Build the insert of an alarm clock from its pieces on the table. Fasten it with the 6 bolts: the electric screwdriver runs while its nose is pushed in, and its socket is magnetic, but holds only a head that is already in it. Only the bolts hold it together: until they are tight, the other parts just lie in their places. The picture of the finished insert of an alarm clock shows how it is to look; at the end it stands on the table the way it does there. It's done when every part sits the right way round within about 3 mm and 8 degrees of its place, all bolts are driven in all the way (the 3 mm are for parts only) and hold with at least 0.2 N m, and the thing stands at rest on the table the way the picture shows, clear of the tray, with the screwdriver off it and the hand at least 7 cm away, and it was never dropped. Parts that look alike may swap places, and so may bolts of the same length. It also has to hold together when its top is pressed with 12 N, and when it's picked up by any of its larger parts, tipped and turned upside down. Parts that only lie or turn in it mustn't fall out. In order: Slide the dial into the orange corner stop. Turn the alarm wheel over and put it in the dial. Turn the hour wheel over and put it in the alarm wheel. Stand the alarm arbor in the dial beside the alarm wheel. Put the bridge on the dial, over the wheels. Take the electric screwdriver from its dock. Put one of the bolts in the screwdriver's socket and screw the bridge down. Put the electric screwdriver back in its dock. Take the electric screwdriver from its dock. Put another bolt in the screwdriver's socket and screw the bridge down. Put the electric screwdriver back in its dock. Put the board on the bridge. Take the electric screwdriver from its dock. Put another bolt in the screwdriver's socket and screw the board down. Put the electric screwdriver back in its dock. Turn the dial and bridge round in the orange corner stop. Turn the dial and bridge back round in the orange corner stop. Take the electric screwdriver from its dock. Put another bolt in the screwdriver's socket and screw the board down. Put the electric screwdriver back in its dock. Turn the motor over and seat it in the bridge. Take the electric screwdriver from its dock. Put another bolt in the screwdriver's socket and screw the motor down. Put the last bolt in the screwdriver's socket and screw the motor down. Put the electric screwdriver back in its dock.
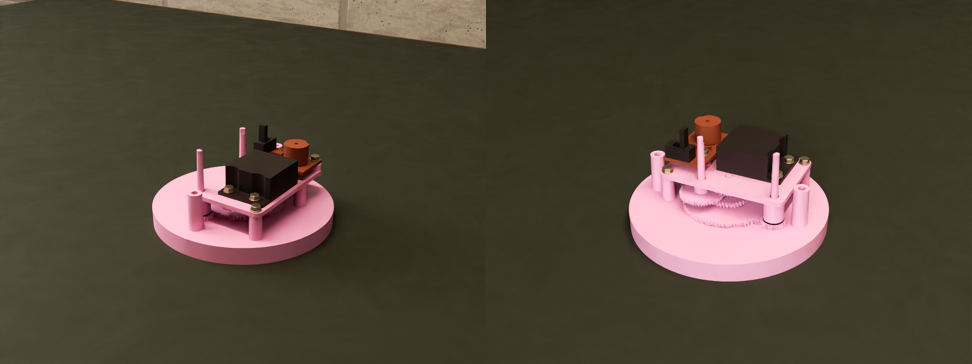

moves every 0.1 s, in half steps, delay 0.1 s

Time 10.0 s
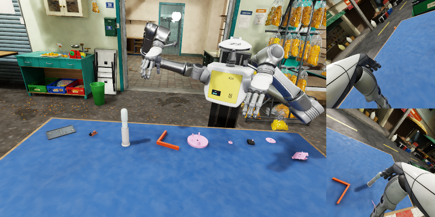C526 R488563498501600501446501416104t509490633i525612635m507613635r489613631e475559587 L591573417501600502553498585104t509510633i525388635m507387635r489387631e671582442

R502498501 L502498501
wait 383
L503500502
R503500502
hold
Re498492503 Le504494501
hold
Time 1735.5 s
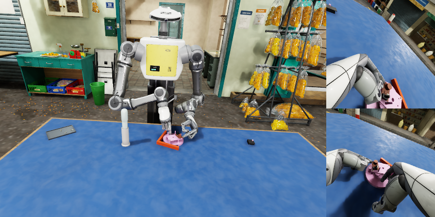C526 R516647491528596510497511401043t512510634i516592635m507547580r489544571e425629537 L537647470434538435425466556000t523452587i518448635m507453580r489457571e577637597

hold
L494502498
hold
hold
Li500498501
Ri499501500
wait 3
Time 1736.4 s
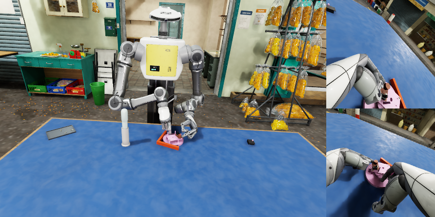C526 R516647490528596510497512401043t512510634i516592635m507547580r489544571e425629537 L536646469434538435425467557000t523452587i519449634m507453580r489457571e576638596

Li499497501
hold
Ri500500501
Li499497501
hold
Ri499500500
Li499497501
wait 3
Li499496501
hold
hold
Ri499499500
Li499495502
hold
hold
Li499497501
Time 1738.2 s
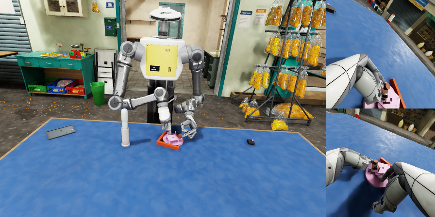C526 R516647490528596510497512401043t512510634i516592635m507547580r489544571e425629537 L536646469434538435425467557000t523452587i519449634m507453580r489457571e576638596

Ri499499501 Li499495501
Li499496501
hold
Li499494502
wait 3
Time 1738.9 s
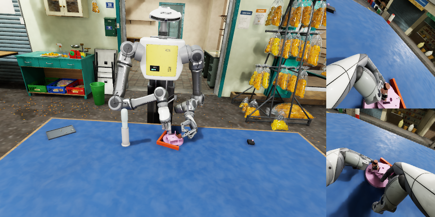C526 R516647490528596510497512401043t512510634i516592635m507547580r489544571e425629537 L536646469434538435425467557000t523452587i519448634m507453580r489457571e576638596

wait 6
Ri498498501
hold
Ri498498500
hold
hold
hold
Ri499498500
hold
Li498495501
hold
Li499496501
Ri500498501 Li498492502
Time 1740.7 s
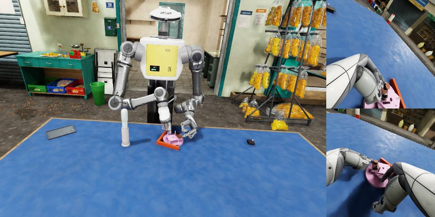C526 R516647490528595510497512401043t512510634i516592635m507547580r489544571e425629537 L536646469434538435425467557000t523452587i519448634m507453580r489457571e576638596

Li498491503
hold
Li499497501
Ri499498500 Li498494502
Li498495501
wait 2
Li499498501
Li498492502
Li499498500
Li499496501
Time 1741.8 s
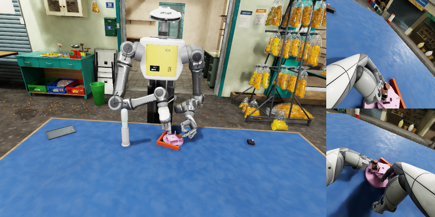C526 R516647490528596510497512401043t512510634i516592635m507547580r489544571e425629537 L536646469434538435425467557000t523452587i518448634m507453580r489457571e576638596

Li498495502
Li500502500
Li499499500
Li500502499
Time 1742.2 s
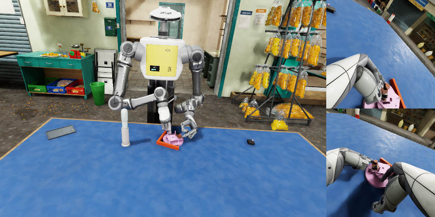C526 R516647490528596510497512401043t512510634i516592635m507547580r489544571e425629537 L536646469434538435425467557000t523452587i518448635m507453580r489457571e576638596

Li500501499
Ri499498501 Li499500500
hold
Li500501500
Li500503499
Li501505498
Li501506497
Ri499499500 Li501506497
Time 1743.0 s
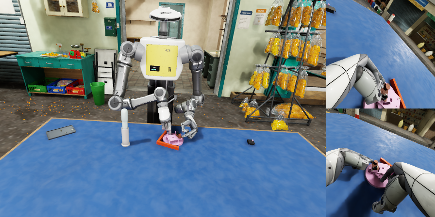C526 R516647490528596510496511401043t512510634i516591636m507547580r489544571e425629537 L536646469434538435425467556000t523452587i519449634m507453580r489457571e576638596

Li501509496
L494500501i502510496
L494496501i501506498
L496494502i502509496
L498492503i502511495
Ri499500500 L501490506498500499500
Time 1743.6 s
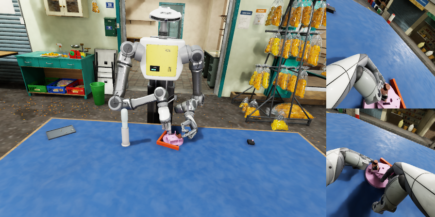C526 R516647490528596510497511401043t512510634i516591635m507547580r489544571e425629537 L536646469434539435425466556000t523452587i519450634m507453580r489457571e576638596

L504492505498502499500
L507496505496506499500i498501500
L509500504491512499500i498493504
L511504505488516499500i498492504
